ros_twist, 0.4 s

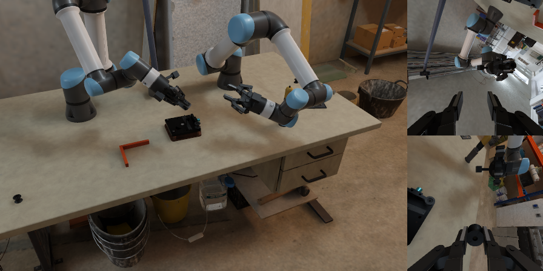R 509 -36 980, 46 64 -61, 71 15 69, 26. L 538 163 1004, -54 -77 35, 61 -64 -46, 44. Camera 1672 -469 1715, -74 33 -59, 40 91 1

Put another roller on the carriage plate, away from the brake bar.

right_twist: {linear: {x: -0.019, y: 0.215, z: 0.069}, angular: {x: 0.35, y: -0.24, z: 0.01}}
right_gripper: {position: 0.000}
left_twist: {linear: {x: 0.000, y: 0.000, z: 0.000}, angular: {x: 0.00, y: 0.00, z: 0.00}}
left_gripper: {position: 0.044}
